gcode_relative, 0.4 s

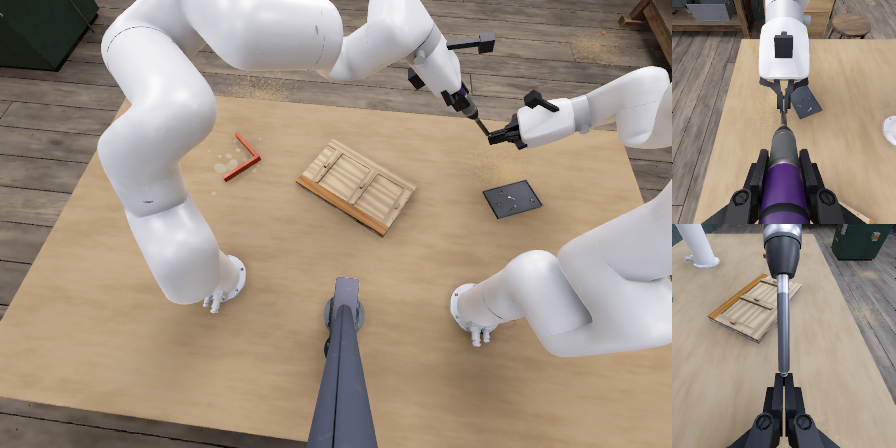R 472 -349 177, 0 82 -58, 100 0 0, 2. L 470 -202 294, 1 -71 -70, -100 -1 0, 29. Camera -100 7 785, 41 5 -91, 12 -99 0

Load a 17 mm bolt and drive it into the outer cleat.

T1 G91 G1 X-0.3 Y-0.6 Z0.7 A-0.6 B0.0 C-0.1 S0.0
T2 G91 G1 X-0.5 Y-1.9 Z1.6 A0.0 B0.0 C0.0 S0.0
